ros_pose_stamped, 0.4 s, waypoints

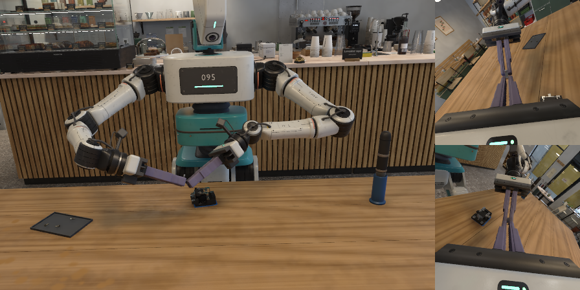R 480 -75 125, -25 86 -43, 80 44 41, 7. L 468 -44 116, 59 -71 -39, -80 -44 -41, 7. Base. Camera 1406 72 552, -94 -4 -33, -3 100 -4
right_pose: {position: {x: 0.4803, y: -0.0752, z: 0.1253}, orientation: {x: -0.333, y: -0.778, z: -0.410, w: 0.339}}
right_gripper: {position: 0.0072}
left_pose: {position: {x: 0.4680, y: -0.0442, z: 0.1157}, orientation: {x: 0.654, y: -0.516, z: 0.542, w: 0.115}}
left_gripper: {position: 0.0073}
base: {forward: 0.0000, left: 0.0000, turn_left: 0.000}

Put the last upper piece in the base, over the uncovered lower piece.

right_pose: {position: {x: 0.4805, y: -0.0752, z: 0.1254}, orientation: {x: -0.333, y: -0.778, z: -0.411, w: 0.339}}
right_gripper: {position: 0.0057}
left_pose: {position: {x: 0.4679, y: -0.0444, z: 0.1157}, orientation: {x: 0.653, y: -0.516, z: 0.542, w: 0.115}}
left_gripper: {position: 0.0187}
